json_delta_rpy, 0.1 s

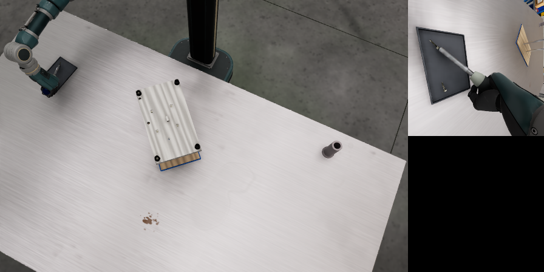R 635 -350 30, 51 -17 -85, -38 83 -40, 0, tips 35 65 102, 20 39 66, 5 37 66, -10 33 61, -22 32 59. Base. Camera 885 477 1310, -28 -13 -95, -44 90 1

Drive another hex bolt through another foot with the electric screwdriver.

{"arm": {"position": {"x": 0.2, "y": -0.4, "z": -2.2}}}
